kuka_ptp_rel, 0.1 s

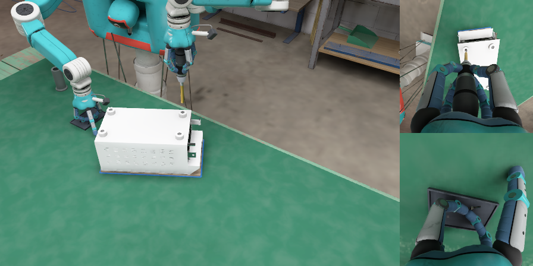R joints 80 11 -88 75 -100 73 -64, 417 32 2, 0 0 -100, 82 -57 0, 0, tips 0 -5 110, 87 0 116, 0 5 110, -86 0 116. L joints 76 96 -54 116 -70 99 106, 367 403 308, 1 1 -100, 43 90 1, 22, tips 0 17 122, 19 0 123, 0 -18 122, -17 0 122. Torso joints 414. Base. Camera 1129 886 848, -66 -36 -66, -48 87 0

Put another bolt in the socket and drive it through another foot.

R: GRIP(0.4)
L: GRIP(7.5)
L: SET_index({index_x 0.0, index_y 1.0, index_z 0.0})
L: SET_middle({middle_x 1.0, middle_y 0.0, middle_z 0.0})
